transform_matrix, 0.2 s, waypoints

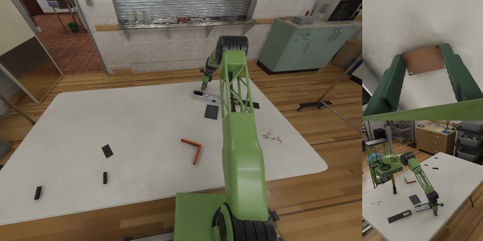R 1106 23 13, 10 14 -98, 83 -56 0, 52. Base. Head 2 48. Camera 19 197 747, 67 2 -74, 3 -100 0
matrix: 0.554 0.826 0.101 1.106 0.813 -0.563 0.145 0.023 0.177 0.002 -0.984 0.013; gripper: 0.052
base: 0.000 0.000 0.000
head: 0.034 0.836

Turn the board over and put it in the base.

matrix: 0.554 0.826 0.102 1.105 0.813 -0.563 0.145 0.023 0.178 0.003 -0.984 0.035; gripper: 0.047
